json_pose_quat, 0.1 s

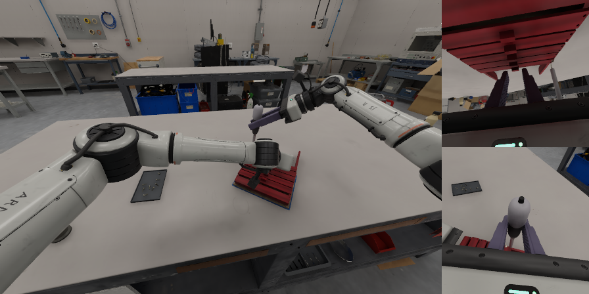R 683 -105 187, 29 77 -57, 94 -35 0, 30. L 611 -184 74, 69 -37 -62, 47 88 0, 32. Base. Camera 158 3 443, 82 3 -57, 4 -100 0
{"right": {"position": [0.683, -0.105, 0.187], "rotation": [0.263, -0.729, -0.506, -0.379], "gripper": 0.030}, "left": {"position": [0.611, -0.184, 0.074], "rotation": [0.425, 0.218, 0.872, -0.106], "gripper": 0.032}, "base": [0.000, 0.000, 0.000]}

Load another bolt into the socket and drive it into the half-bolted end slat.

{"right": {"position": [0.683, -0.104, 0.186], "rotation": [0.264, -0.728, -0.506, -0.380], "gripper": 0.020}, "left": {"position": [0.619, -0.187, 0.068], "rotation": [0.425, 0.218, 0.872, -0.107]}}
